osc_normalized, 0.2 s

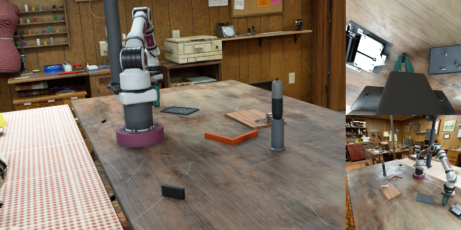R 195 459 20, 0 0 -100, 39 -92 0, 9. Camera -315 -1402 450, 29 92 -25, 95 -32 -7

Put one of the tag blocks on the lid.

[0.042, -0.070, 0.074, -0.001, 0.001, -0.070, 0.80]
